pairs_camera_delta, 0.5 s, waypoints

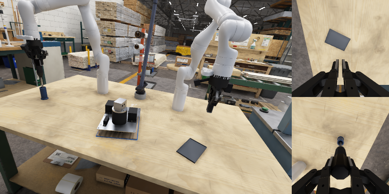R -714 -235 954, -9 91 40, -100 -10 -1, 34. L 287 44 642, -11 91 39, 28 -35 89, 8. Camera 501, 10 -91 -39

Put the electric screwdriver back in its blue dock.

R: position x=-5 y=+53 z=+22 rotation rx=+0.0 ry=-0.1 rz=+0.1 grip=-10 | L: position x=+0 y=+0 z=+0 rotation rx=+0.1 ry=+0.0 rz=+0.1 grip=+1
